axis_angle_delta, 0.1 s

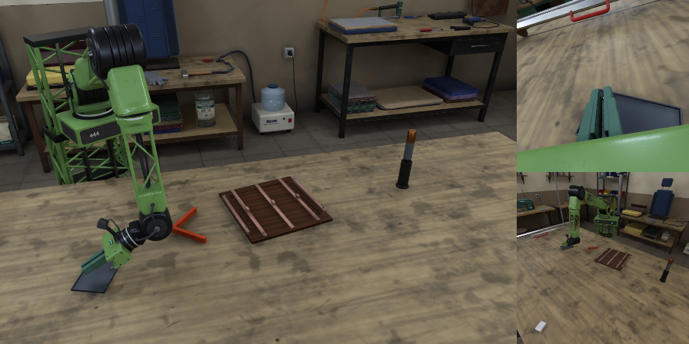R 730 -369 45, -29 -85 -44, -95 33 0, 6. Base. Camera 1723 -599 874, -65 58 -50, 67 74 -1

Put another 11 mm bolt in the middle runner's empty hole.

position: 1.4 4.0 1.5; rotation: 0.92 -0.38 -0.12 4.7; gripper: 0.0
base: 0.0 0.0 0.0
